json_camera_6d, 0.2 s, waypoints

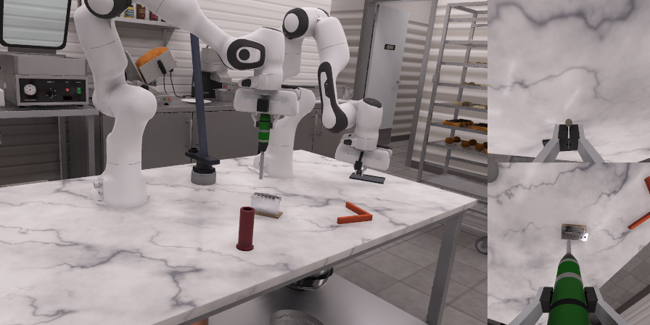R 66 -121 1303, -6 96 27, 96 13 -26, 35. L 449 36 1613, -5 90 43, -92 -21 34, 2. Camera 1257, 6 -97 -25
{"right": {"position": [0.066, -0.121, 1.303], "rotation": [0.289, -0.241, 0.926, 0.956, 0.129, -0.264], "gripper": 0.035}, "left": {"position": [0.449, 0.036, 1.613], "rotation": [-0.397, 0.378, -0.836, -0.917, -0.209, 0.341], "gripper": 0.002}}

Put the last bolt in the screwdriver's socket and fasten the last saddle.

{"right": {"position": [0.073, -0.116, 1.298], "rotation": [0.320, -0.306, 0.897, 0.948, 0.107, -0.301], "gripper": 0.000}, "left": {"position": [0.417, 0.041, 1.571], "rotation": [-0.474, 0.322, -0.819, -0.879, -0.225, 0.420], "gripper": 0.000}}
